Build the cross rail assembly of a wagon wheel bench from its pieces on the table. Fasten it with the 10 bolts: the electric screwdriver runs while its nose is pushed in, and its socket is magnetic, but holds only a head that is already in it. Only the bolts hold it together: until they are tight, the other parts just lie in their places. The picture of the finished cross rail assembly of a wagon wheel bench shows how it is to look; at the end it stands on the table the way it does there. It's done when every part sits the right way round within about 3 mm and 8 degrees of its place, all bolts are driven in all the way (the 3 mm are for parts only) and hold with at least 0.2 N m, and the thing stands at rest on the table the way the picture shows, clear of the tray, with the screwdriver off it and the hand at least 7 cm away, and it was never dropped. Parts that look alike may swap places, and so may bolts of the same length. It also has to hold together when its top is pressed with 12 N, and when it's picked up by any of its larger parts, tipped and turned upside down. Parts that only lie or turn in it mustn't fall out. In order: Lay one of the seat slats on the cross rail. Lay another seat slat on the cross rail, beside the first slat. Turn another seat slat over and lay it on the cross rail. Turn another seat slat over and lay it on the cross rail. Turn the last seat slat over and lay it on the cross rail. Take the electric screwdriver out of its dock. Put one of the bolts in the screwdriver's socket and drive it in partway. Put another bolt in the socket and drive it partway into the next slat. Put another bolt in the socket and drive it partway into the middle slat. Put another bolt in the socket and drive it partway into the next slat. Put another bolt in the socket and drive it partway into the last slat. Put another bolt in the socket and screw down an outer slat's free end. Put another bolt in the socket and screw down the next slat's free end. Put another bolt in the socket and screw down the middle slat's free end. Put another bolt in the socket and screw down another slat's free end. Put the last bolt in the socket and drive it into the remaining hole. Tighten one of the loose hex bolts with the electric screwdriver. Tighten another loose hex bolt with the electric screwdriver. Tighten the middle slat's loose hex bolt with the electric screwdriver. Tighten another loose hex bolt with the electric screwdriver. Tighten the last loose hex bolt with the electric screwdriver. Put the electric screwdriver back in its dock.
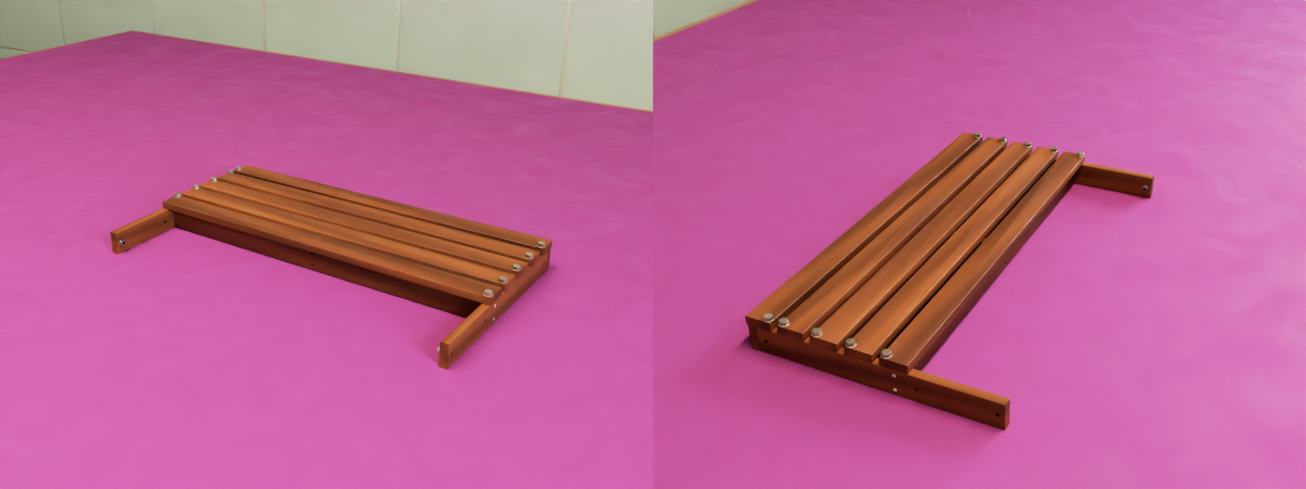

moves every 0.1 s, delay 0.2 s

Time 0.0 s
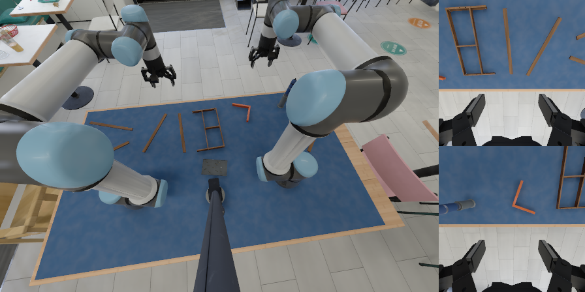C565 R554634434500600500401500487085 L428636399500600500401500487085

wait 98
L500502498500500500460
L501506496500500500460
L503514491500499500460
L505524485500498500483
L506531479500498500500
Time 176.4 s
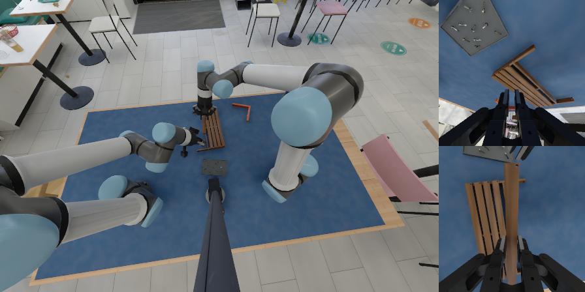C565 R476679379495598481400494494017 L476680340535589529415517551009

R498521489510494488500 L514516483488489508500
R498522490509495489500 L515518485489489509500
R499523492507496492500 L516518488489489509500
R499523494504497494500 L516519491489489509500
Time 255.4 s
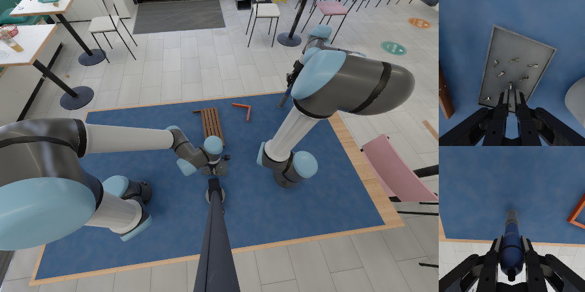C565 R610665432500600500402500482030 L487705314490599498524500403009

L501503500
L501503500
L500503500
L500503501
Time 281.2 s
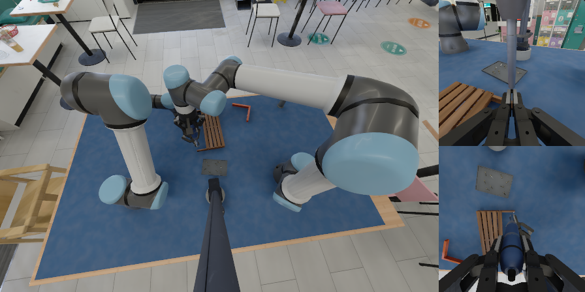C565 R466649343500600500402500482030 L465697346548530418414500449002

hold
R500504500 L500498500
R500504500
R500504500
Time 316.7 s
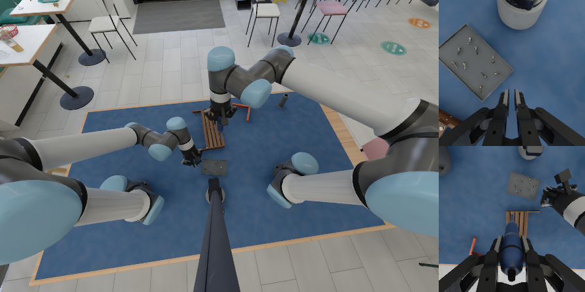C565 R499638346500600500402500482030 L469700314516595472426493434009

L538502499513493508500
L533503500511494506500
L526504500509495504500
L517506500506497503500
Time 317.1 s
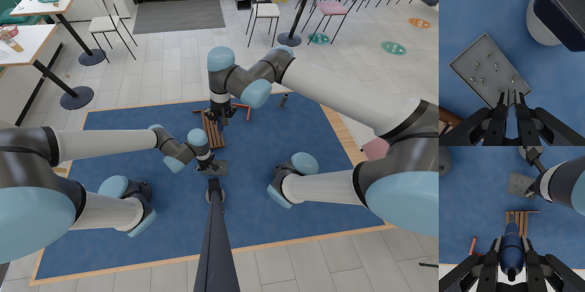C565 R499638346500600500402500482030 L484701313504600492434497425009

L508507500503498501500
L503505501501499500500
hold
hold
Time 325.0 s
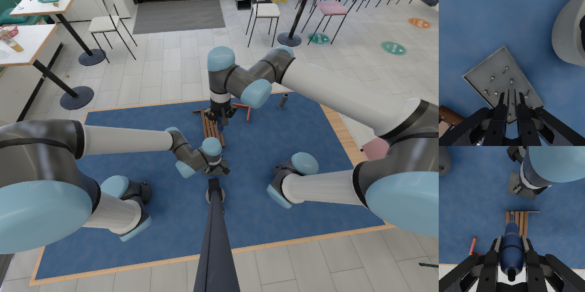C565 R499638346500600500402500482030 L491704313500600500438500422009

L504506497502506502500
L503505498502504502500
L501503499501502501500
L501502500
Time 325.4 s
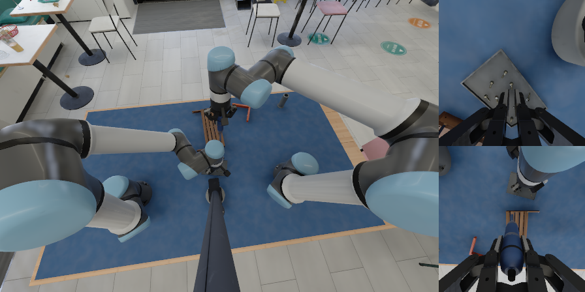C565 R499638347500600500402500482030 L492706312497600503432500427009

L500503500
L500504500
L500503500
hold
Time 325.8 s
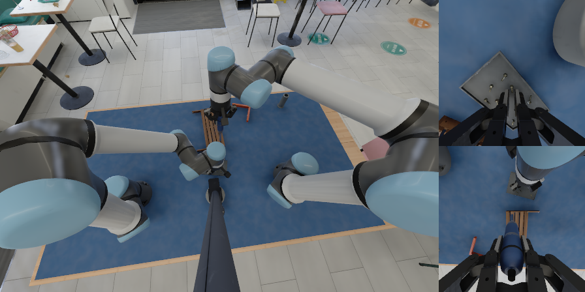C565 R499638346500600500402500482030 L492707312496600504431500428009

hold
L500501500
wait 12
L500501500500500500495
hold
hold
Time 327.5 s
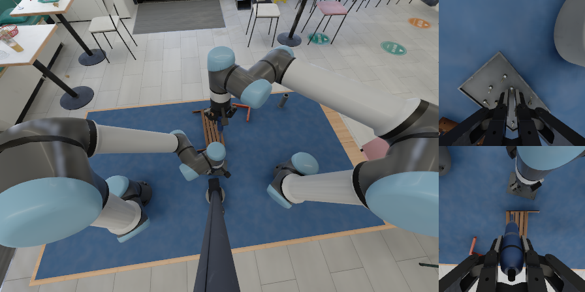C565 R499638346500600500402500482030 L492707312496600504431500428009

hold
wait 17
L499496500
L499490500
L495483500498501499500
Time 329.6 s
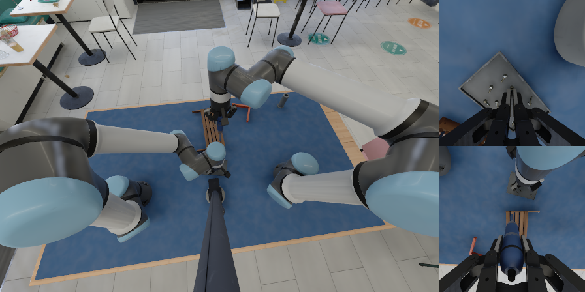C565 R499638346500600500402500482030 L492707312496600504431500428002

L488479499495502497500
L480482499491502495500
L473488500487502493500
L468493500485503491500
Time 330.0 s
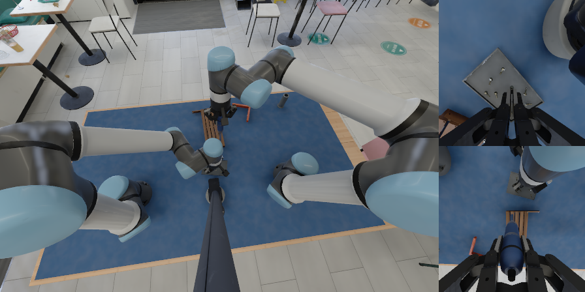C565 R499638346500600500402500482030 L489700311500600499430499429002

L466497500484504491500
R496500499 L467499502484504491500
R491500499 L468500504484503490500
R482501498 L471499508485503490500
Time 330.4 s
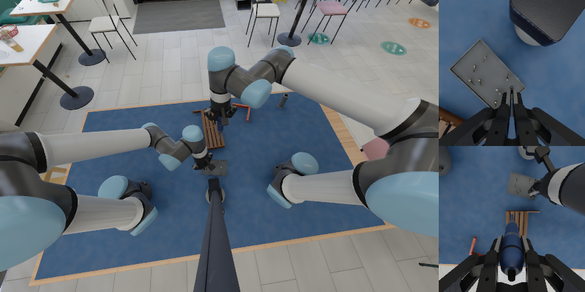C565 R499638346500600500402500482030 L475697312513596477426494433002

R472503496 L473498512485503490500
R463504495 L475498517485503490500
R458504494500500501500 L477499522485503490500
R459504494 L482499526485504490500
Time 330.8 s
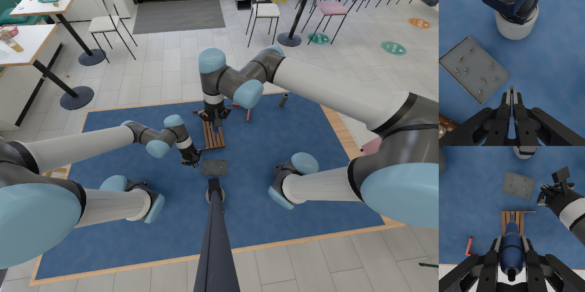C565 R490639345501600500402501482030 L462696315526586456422492438002

R463504495 L487499528485504490500
R470505497 L491499529485503489500
R477507497 L496498530485502489500
R486507498 L501498532485502488500
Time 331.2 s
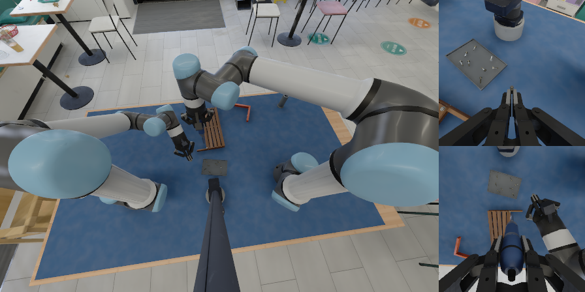C565 R473641343501600500402501482030 L455696327536569437418492444002

R494506499 L504499532486502488500
R498503500 L507500532486502488500
L509499531486502488500
L511500526487501489500
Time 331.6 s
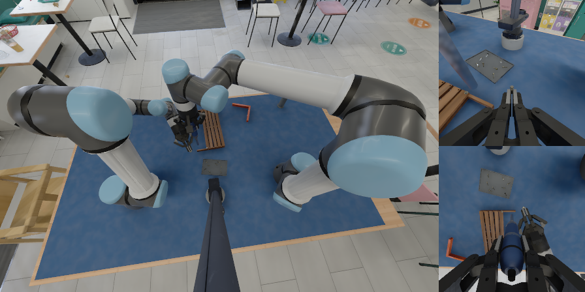C565 R467644342500600500402500482030 L456695340545547424415496447002

L512502518489501491500
L513505506491500493500
L513506496494500495500
L511505491497500497500
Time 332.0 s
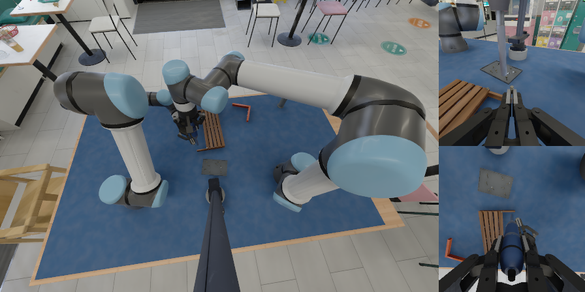C565 R467644342500600500402500482030 L460695350548527417414499450002

L507504491
L504503494
hold
hold
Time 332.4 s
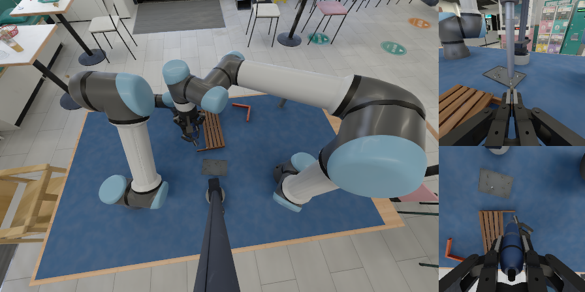C565 R467644342500600500402500482030 L464697346549521416414501450002

hold
hold
hold
hold
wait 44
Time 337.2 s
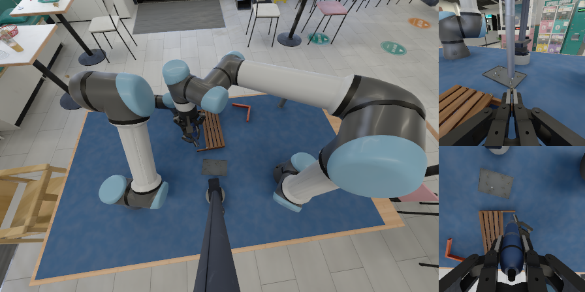C565 R467644342500600500402500482030 L465697346549522416414501449002

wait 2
R499500500
R499503501
R498506502
R498506502
R499505501
R499503501 L500499500
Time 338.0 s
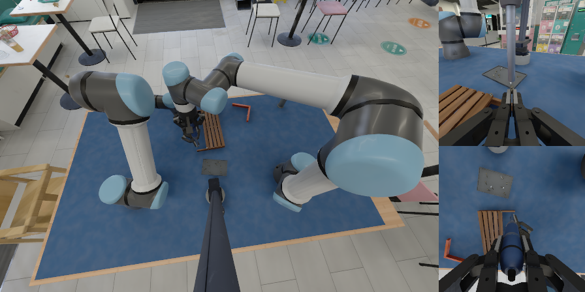C565 R467647343500600500402500482030 L465697346549522416414501449002

R499502500
R500500500
hold
hold
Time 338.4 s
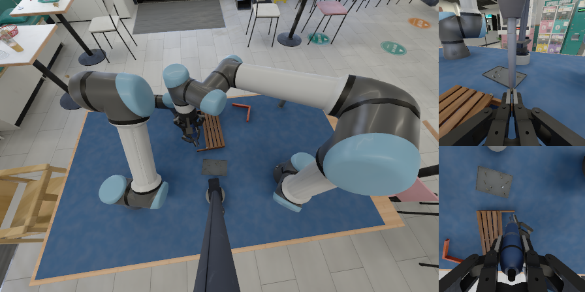C565 R466648343500600500402500482030 L465697346549522416414501449002

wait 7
R500501500
R500503500
R500504500
R500504500
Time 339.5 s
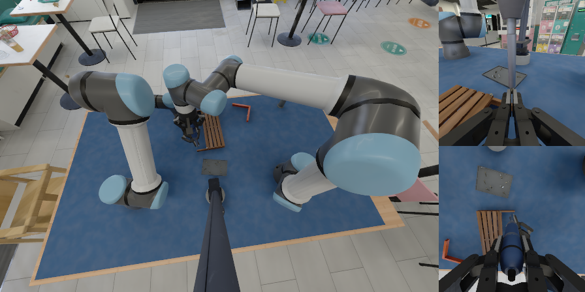C565 R466648343500600500402500482030 L465697346549522416414501449002

R500505500 L500499500499500500500
R500505500
R500505500
R500506500
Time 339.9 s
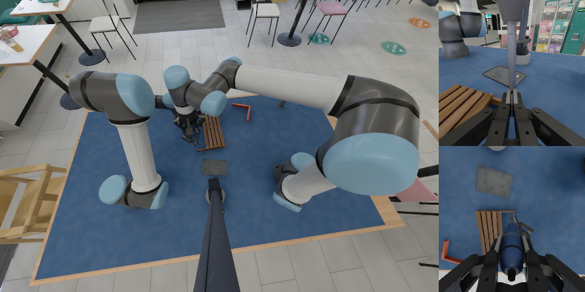C565 R466649343500600500402500482030 L465697346549522416414500450002

R501506499
R501505499
hold
R500504500
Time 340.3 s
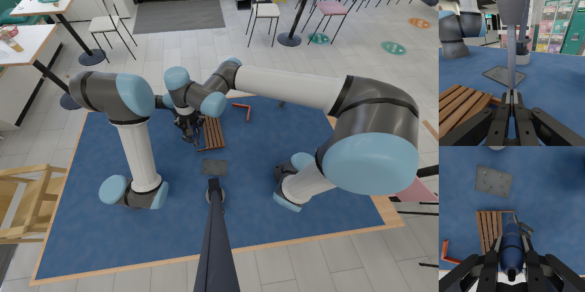C565 R466650343500600500402500482030 L465697346549522416414500450002

R500501500
R500498500
L500499500500500500494
R500500500 L500499500
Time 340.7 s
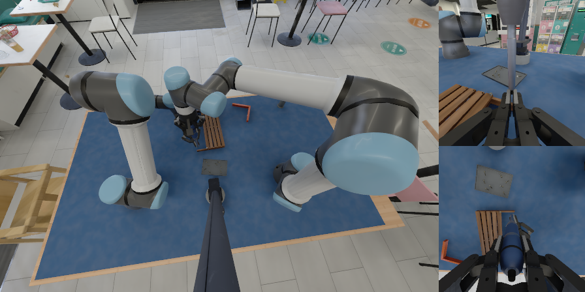C565 R466649343500600500402500482030 L465697346549521416414500450002

hold
hold
hold
hold
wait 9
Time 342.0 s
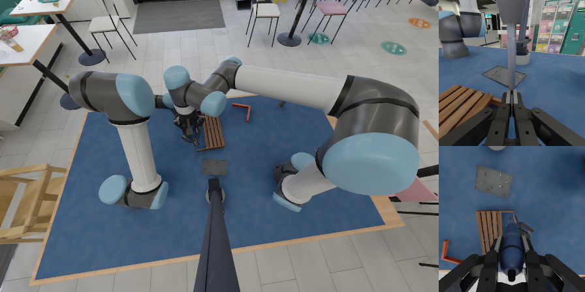C565 R466649343500600500402500482030 L465697346549522416414500450002

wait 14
L500500500499500500514
L500500500499500500504
hold
R500499500
R501499499
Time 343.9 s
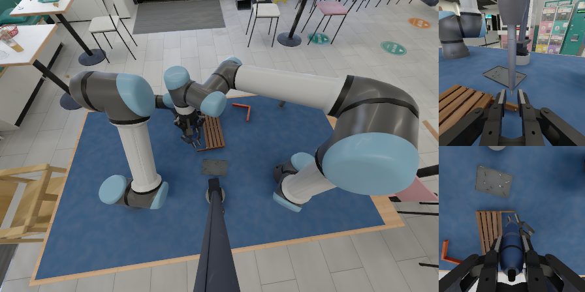C565 R466650343500600500402500482030 L465697346549521415414500450009

R503498496 L499502502501500500500
R507497493 L498505504
R514499495 L500506504504500501500
R521501501 L503505501507500502500
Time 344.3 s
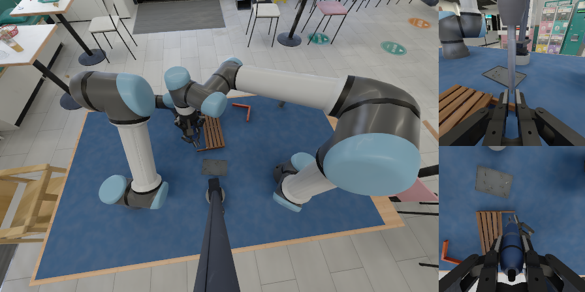C565 R467650342500600500402500482030 L464698347549522416414500450010

R529503507 L507504498511501502500
R532504510 L510503496514501503503
R528505508 L511502495514501504500
R519506506 L510501496513501504494
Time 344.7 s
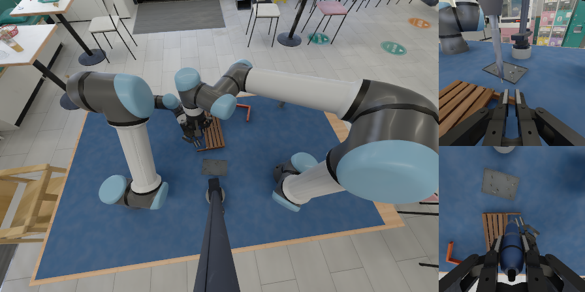C565 R478651343500600500402500482030 L466700347548533419413504451011

R511508504 L509501497512502503500
R504507501 L506501498509501503500
R501504500 L504503499506500502500
L502505500503500501500
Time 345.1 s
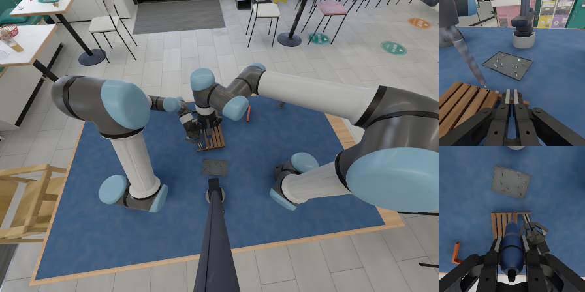C565 R485654345500600500402500482030 L470701345544550425412508454005

L501506500
R500499500 L500506500
L500504500
hold
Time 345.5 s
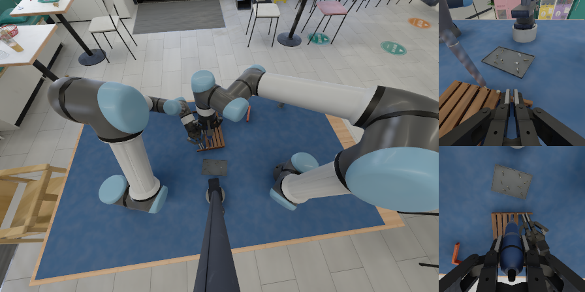C565 R485655345500600500402500482030 L471703345543553427411509454005

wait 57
R500500500
R499501500
R499502500
R500502500
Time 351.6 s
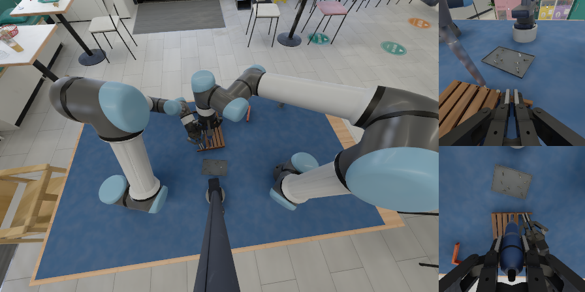C565 R485655345500600500402500482030 L471703345543552426411508454005

R500502500
hold
R500500500
hold
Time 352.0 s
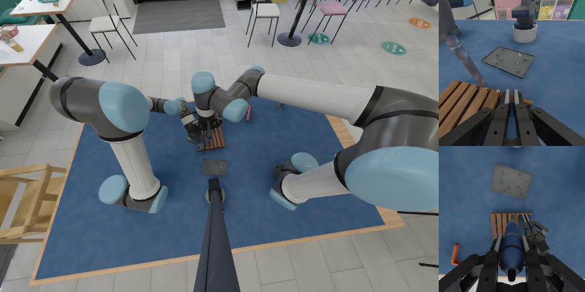C565 R485656345500600500402500482030 L471703345543552426411508454005

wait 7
R500500500
R500501500
R500501500
R500501500
R500501500
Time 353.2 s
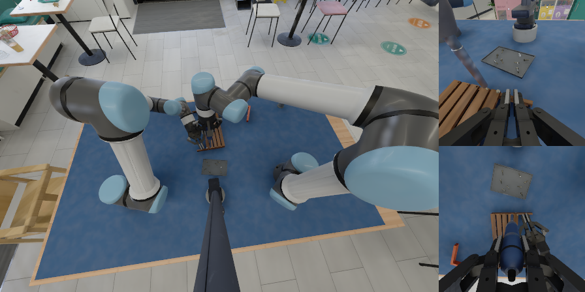C565 R485657345500600500402500482030 L471703345543552426411508454005

hold
R500500500
hold
hold
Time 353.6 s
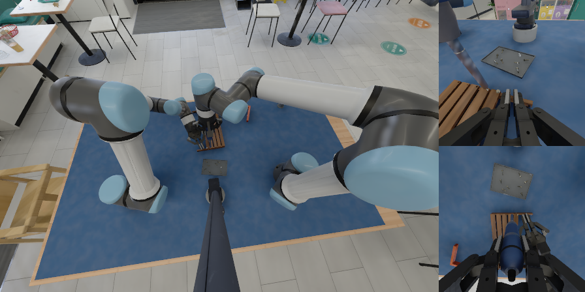C565 R485657345500600500402500482030 L471703345543552426411508454005

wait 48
R501500500
R501501500
hold
R500500500
R500501500
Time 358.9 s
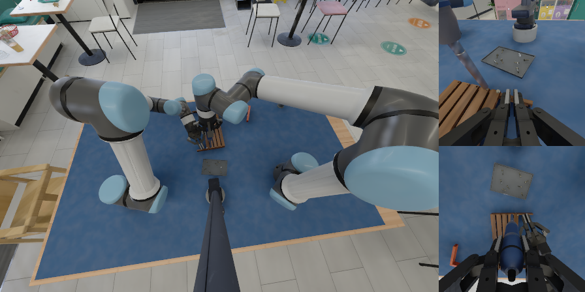C565 R485658345500600500402500482030 L471703345543552426411508454005

hold
R500501500
hold
hold
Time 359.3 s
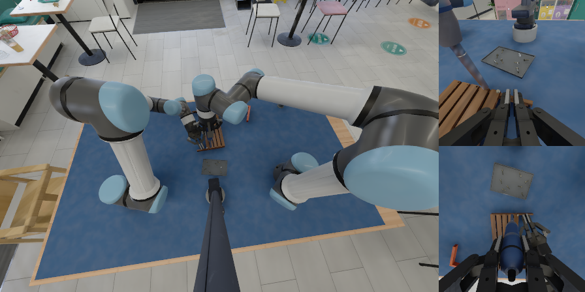C565 R485658345500600500402500482030 L471703345543552426411508454005

R500500500
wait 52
R500501500
R500503500
R500505500
R500505500
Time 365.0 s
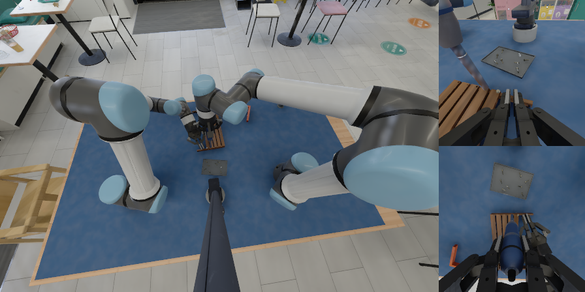C565 R485659345500600500402500482030 L471703345543552426411508454005

hold
R500504500
hold
hold
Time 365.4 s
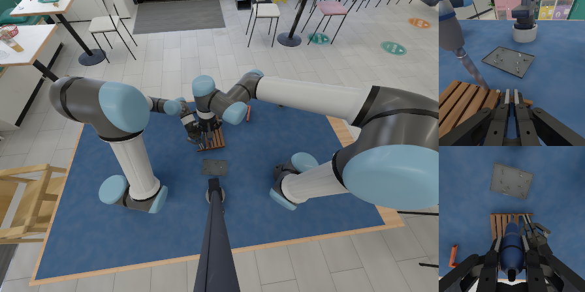C565 R485659345500600500402500482030 L471703345543552426411508454005

hold
hold
hold
hold
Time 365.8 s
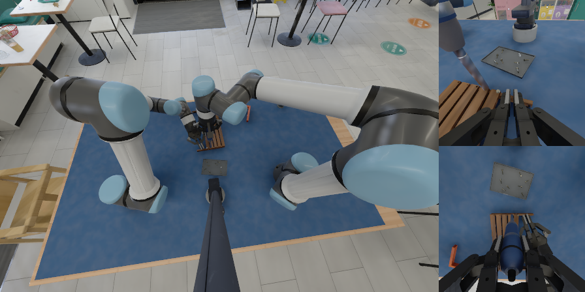C565 R485659345500600500402500482030 L471703345543552426411508454005

hold
hold
hold
hold
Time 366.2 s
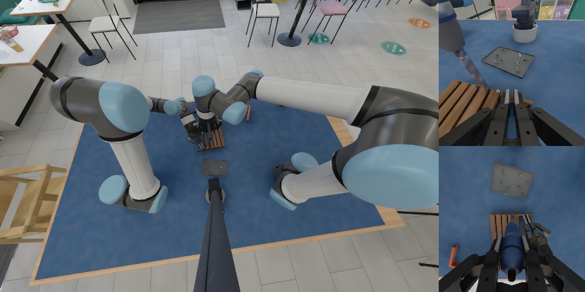C565 R485660345500600500402500482030 L471703345543552426411508454005

hold
hold
hold
hold
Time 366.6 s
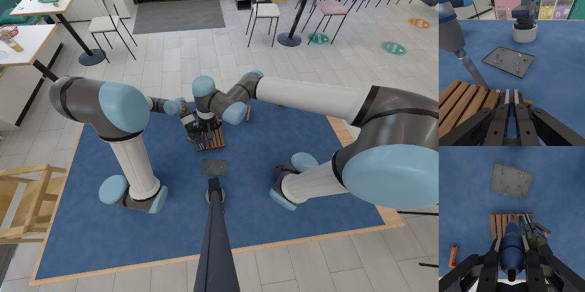C565 R485660345500600500402500482030 L471703345543552426411508454005

hold
hold
hold
hold
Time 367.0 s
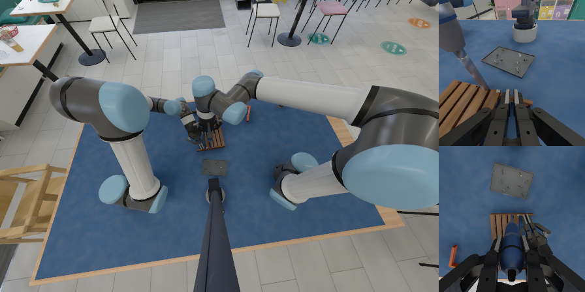C565 R485660345500600500402500482030 L471703345543552426411508454005

hold
hold
hold
hold
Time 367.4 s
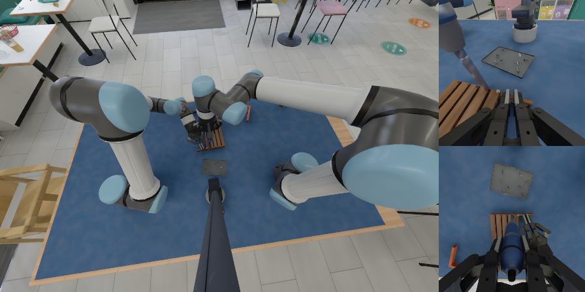C565 R485660345500600500402500482030 L471703345543552426411508454005

hold
hold
hold
hold
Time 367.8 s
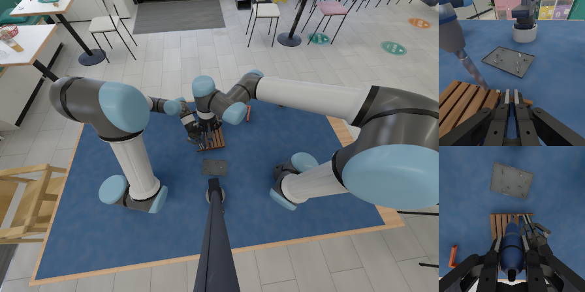C565 R485660345500600500402500482030 L471703345543552426411508454005

hold
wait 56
R500499500
R501492500
R502485500
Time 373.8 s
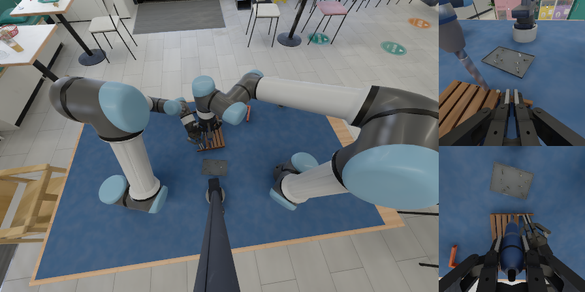C565 R485660345500600500402500482030 L471703345543552426411508454005

R503478500
R510473500
R521469501
R526469503 L499501502
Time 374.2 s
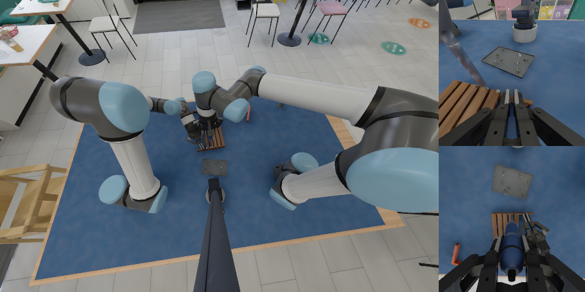C565 R486653345500600500402500482030 L471703345543552426411508454005

R524473503 L496497506
R519479502 L492491508503502499500
R513485501 L489486507506503497500
R507492501 L488485502509505495504
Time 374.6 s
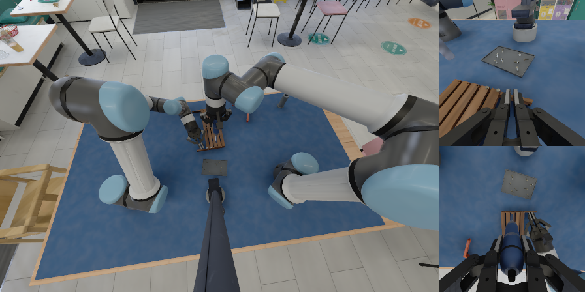C565 R497641346499600500402499482030 L470702347543553427411509455005

L487486495511508494500
L488488491513510494500
L488490488513510493500
L489492486513511493500
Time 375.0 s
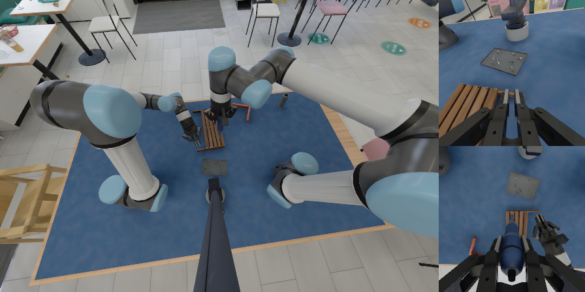C565 R499638347500600500402500482030 L465695346541560431409522465008

L490493485513511494500
L490493484514512495500
L491493484513512495500
L492494484513512495500
